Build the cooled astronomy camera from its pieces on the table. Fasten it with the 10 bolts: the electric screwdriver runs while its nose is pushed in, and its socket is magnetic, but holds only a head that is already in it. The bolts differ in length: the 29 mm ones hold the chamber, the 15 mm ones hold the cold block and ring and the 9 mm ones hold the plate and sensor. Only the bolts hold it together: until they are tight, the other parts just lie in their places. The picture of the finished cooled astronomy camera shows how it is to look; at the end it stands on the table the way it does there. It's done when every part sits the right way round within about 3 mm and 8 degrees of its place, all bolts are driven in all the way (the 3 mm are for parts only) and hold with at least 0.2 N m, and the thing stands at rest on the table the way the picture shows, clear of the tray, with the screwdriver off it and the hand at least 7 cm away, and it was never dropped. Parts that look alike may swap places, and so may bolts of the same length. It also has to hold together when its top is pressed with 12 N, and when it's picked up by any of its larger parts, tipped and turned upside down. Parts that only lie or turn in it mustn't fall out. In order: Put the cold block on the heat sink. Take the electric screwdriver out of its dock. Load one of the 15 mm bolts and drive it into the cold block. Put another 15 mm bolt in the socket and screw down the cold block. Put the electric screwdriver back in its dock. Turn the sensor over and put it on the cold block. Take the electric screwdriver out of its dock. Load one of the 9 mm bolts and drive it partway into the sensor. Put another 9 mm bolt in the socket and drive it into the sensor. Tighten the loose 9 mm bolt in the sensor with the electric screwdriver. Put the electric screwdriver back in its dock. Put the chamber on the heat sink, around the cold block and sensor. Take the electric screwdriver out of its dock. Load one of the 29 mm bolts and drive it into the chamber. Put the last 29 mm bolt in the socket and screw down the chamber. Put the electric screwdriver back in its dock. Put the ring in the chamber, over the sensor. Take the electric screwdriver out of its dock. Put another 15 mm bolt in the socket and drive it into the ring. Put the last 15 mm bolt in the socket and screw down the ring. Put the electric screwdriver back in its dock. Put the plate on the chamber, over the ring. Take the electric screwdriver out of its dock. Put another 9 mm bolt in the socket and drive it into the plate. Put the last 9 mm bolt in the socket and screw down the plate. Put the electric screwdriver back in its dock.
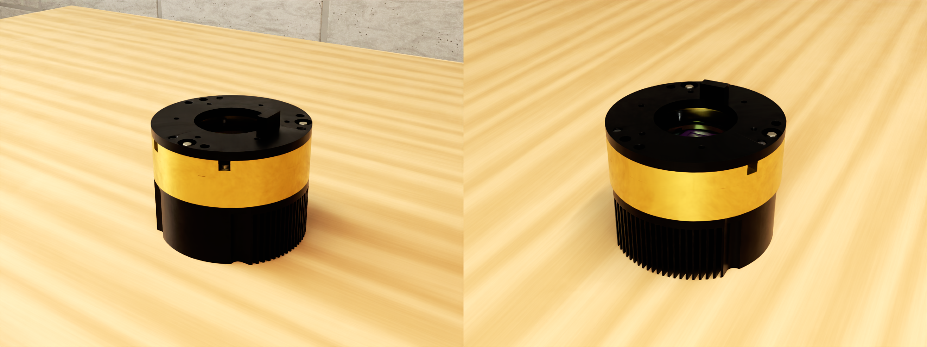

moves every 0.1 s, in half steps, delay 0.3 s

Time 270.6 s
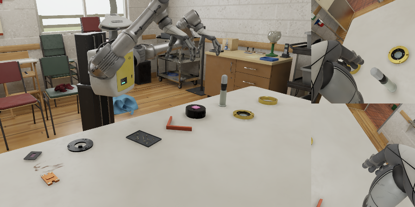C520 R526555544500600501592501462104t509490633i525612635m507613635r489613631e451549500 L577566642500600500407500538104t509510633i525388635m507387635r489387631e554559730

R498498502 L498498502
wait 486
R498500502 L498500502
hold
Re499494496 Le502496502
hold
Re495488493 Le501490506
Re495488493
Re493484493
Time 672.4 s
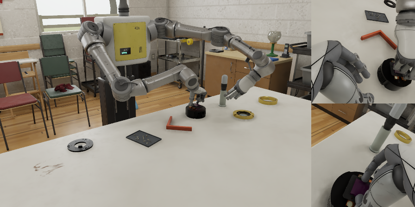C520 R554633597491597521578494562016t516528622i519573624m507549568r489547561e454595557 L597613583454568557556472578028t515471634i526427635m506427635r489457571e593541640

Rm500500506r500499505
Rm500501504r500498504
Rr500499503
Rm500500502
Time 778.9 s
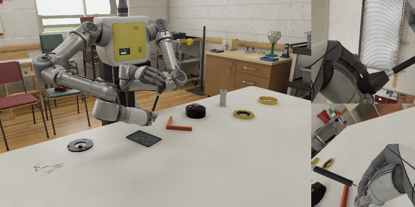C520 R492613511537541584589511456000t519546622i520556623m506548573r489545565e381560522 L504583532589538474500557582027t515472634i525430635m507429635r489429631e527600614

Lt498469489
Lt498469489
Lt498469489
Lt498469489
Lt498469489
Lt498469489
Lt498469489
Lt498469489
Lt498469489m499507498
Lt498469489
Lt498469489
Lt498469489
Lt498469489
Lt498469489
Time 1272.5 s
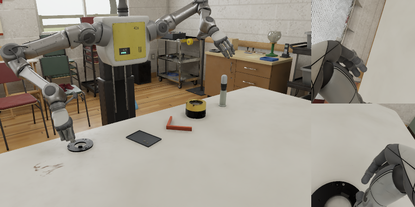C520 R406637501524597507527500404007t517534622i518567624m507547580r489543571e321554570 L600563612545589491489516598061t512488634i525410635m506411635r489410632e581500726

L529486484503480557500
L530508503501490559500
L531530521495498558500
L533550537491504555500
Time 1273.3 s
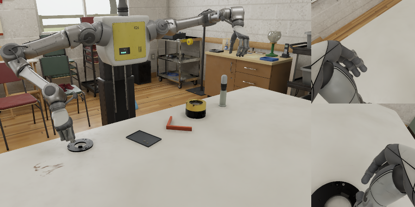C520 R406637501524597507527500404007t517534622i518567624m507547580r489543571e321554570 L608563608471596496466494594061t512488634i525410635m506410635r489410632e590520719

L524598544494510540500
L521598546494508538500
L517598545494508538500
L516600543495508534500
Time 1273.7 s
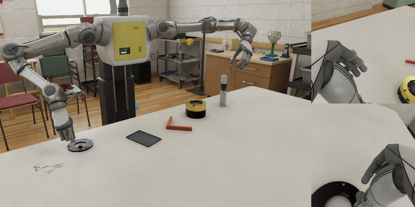C520 R406637501524597507527500404007t517534622i518567624m507547580r489543571e321554570 L613581618440580493476490596061t512488634i525410635m506410635r489410632e591534719

L515600537495508532500
L513592532498506528500
L508578526499506522500
L503554519500506514500
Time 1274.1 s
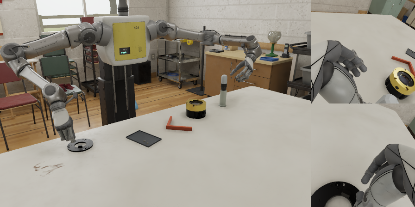C520 R407637501524597507527500404007t517534622i518567624m507547580r489543571e321554570 L617604629419558493485490598061t512488634i525410635m506410635r489410632e591559710

L500532512500504510500
L499512506
hold
hold
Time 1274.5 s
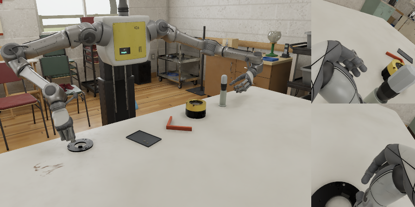C520 R407637501523597507527500404007t517534622i518567624m507547580r489543571e321554570 L619618633411545495489490599061t512488634i525410635m506410635r489410632e590568700

hold
hold
hold
hold
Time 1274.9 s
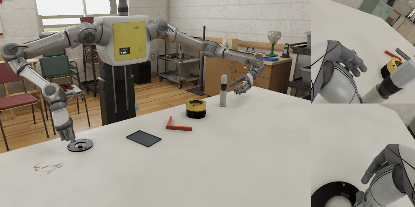C520 R406637501524597507527500404007t517534622i518567624m507547580r489543571e321554570 L619619634410543496490490599061t512488634i525410635m506410635r489410632e590569698

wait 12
R502502502
R505510505
R513518510
R519528511
R519532511
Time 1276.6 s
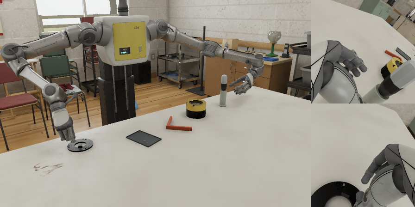C520 R407637501524597507527500404007t517534622i518567624m507547580r489543571e321554570 L619619634410543496490490599061t512488634i525410635m506410635r489410632e590569698

R513532508
R507524505
R501516504
R499508504
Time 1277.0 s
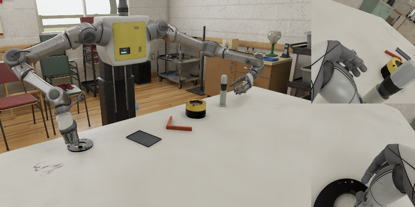C520 R410643503524597507527500404007t517534622i518567624m507547580r489543571e323562571 L619619634410543496490490599061t512488634i525410635m506410635r489410632e590569698

hold
R498500502
hold
hold
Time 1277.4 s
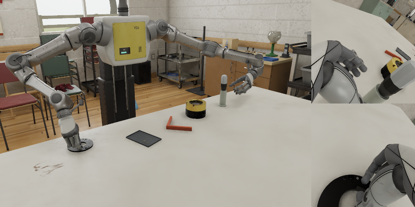C520 R411647503524597507527500404007t517534622i518567624m507547580r489543571e324567572 L619619634410543496490490599061t512488634i525410635m506410635r489410632e590569698

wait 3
R500500500
R500502500
R498502502
R498502502
Rt500501500i500499500
Rt501504500i501496500
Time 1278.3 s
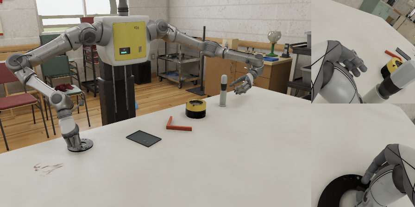C520 R411647503524597507527500404007t517534622i518567623m507547580r489543571e324567572 L619619634410543496490490599061t512488634i525410635m506410635r489410632e590569698

hold
Rt501505500i501496500
Rt501505500i500496500
Ri499501500
Rt501505500
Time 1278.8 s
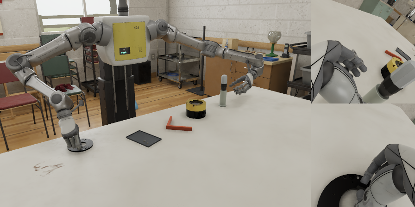C520 R411647503524597507527500404002t517537622i519564623m507547580r489543571e324567572 L619619634410543496490490599061t512488634i525410635m506410635r489410632e590569698

Rt501505500
Rt500502499i500498500
Rt501508496i502489496m500500497r500501498
R498502500t501516492i503482491r500500497
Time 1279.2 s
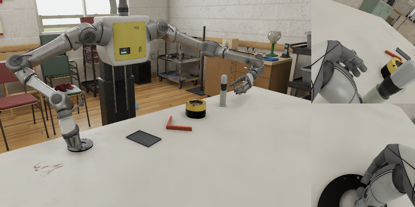C520 R411647503524597507527500404000t518542622i519564623m507547580r489543571e324567572 L619619634410543496490490599061t512488634i525410635m506410635r489410632e590569698

Rt502519491i504481490m500500496r500500497
Rt502520491i504482490m500500497r500500497
Rt502519491m500500497r500500497
Rt502519491m500500497r500500497
Rt502519491m500500497r500501497
Rt502519491m500500497r500501497
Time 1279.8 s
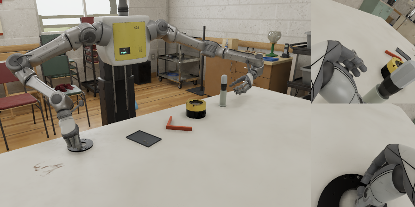C520 R411648503523597507527500404000t518543622i519562622m507547576r489544567e324567572 L619619634410543496490490599061t512488634i525410635m506410635r489410632e590569698

Rt502519491m500500497r500501497
Rt502519491m500500497r500501497
Rt502519491m500500497
Rt502519491m500501498r500501498
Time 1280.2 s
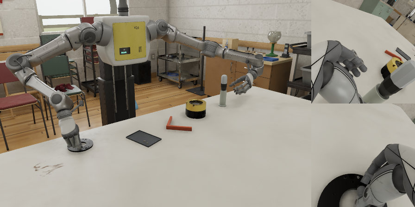C520 R411648503523597507527500404000t518543622i519562622m507547572r489545563e324567572 L619619634410543496490490599061t512488634i525410635m506410635r489410632e590569698

Rt502519491m500501498r500501499
Rt502519491m500501499
Rt502519491m500501499r500501500
Rt502519491
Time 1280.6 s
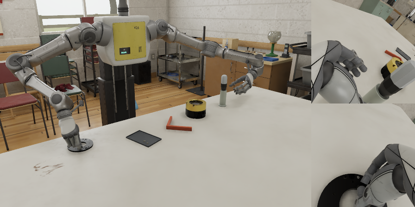C520 R411648503523597507527500404000t518543622i519562622m507548568r489546560e324567572 L619619634410543496490490599061t512488634i525410635m506410635r489410632e590569698

Rt502519491
Rt502519491
Rt502519491e514594565
Rt502519491
Rt502519490i504482490
R500502502t502519490
Rt502519490
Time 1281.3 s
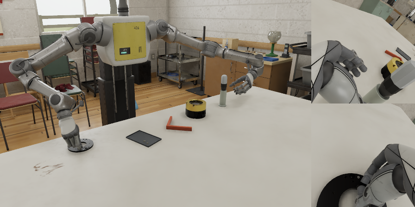C520 R411648503524597507527500404000t519544622i519561622m507549567r489547560e325574577 L619620634410543496490489599061t512488634i525410635m506410635r489410632e590569698

Rt502519490
Rt502519490
Rt502519490
Rt502519490
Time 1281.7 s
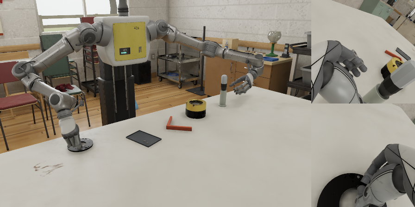C520 R411648503523597507528500404000t519545622i519560622m507549567r489547560e326579580 L619619634410543496490490599061t512488634i525410635m506410635r489410632e590569698

Rt502519490
Rt502519490
Rt502519490
Rt502519490
Rt502519490
Rt502519490
Rt502519490
R500500502t502519490
R500498502t502519490
R498496502t502519490
R498492500t502519490
R500486502t502519491
R502478502t502518491
R509472507500498498500t502518491
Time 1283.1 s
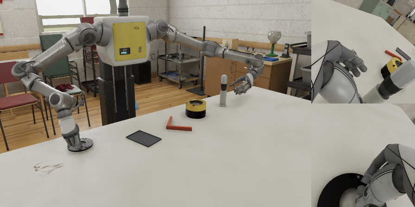C520 R411647503523597507528500404000t519545621i519559622m507549567r489547560e325578580 L619619634410543496490490599061t512488634i525410635m506410635r489410632e590569698

R522470514t502518491
R539472522500496500500t502518491
R558478531500496500500t502518491
R569482539500494500500t502518491
